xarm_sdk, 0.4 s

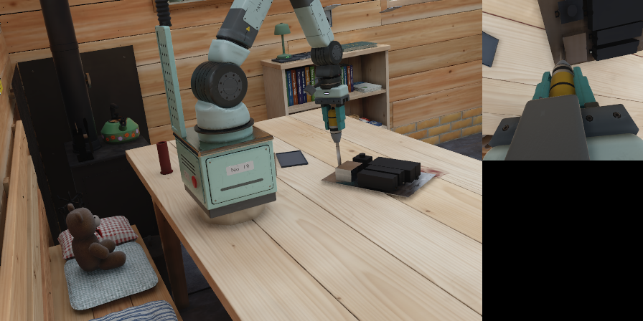R 380 32 173, 3 -7 -100, 44 -90 7, 35. Camera -417 -1296 622, 32 89 -33, 92 -37 -11
arm.set_servo_cartesian([380.3, 32.4, 173.2, 175.9, 0.2, 25.9])
arm.set_gripper_position(320)

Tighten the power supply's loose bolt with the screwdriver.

arm.set_servo_cartesian([380.6, 31.5, 170.4, 175.9, 0.2, 25.9])
arm.set_gripper_position(0)
